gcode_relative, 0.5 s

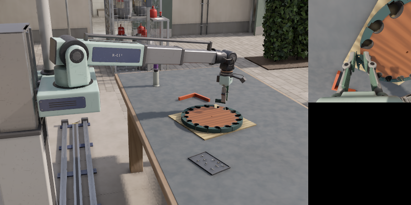R 832 215 74, -1 -1 -100, -66 -75 1, 20. Base. Camera 83 -1375 728, 21 91 -37, 97 -22 -1

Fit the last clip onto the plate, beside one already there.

G91 G1 X-1.6 Y-3.3 Z-13.7 A0.1 B0.1 C-0.4 S16.9
